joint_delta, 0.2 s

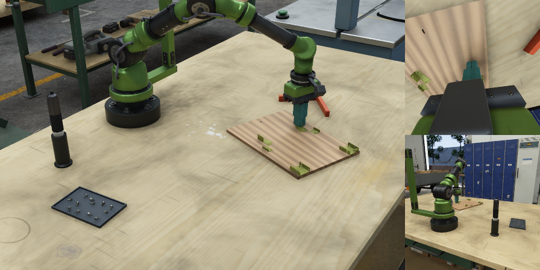R joints -2 52 36 81 -51 67 -133, 461 211 786, 0 0 -100, 35 94 0, 0. Camera 1064 -1059 1503, -53 70 -48, 80 59 -2

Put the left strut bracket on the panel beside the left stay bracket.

R498504499498499498502499
